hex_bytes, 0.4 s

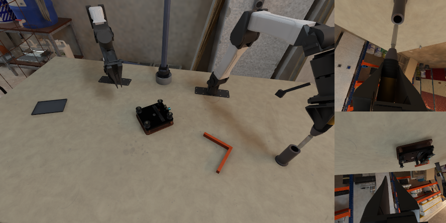R -223 484 625, 34 63 -70, 90 0 44, 16. L 474 379 314, 32 69 -65, 90 0 44, 34. Camera 618, 1 73 69, 100 -1 0

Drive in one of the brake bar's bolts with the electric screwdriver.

800801800800800800C8371954B6729127E0903ADA
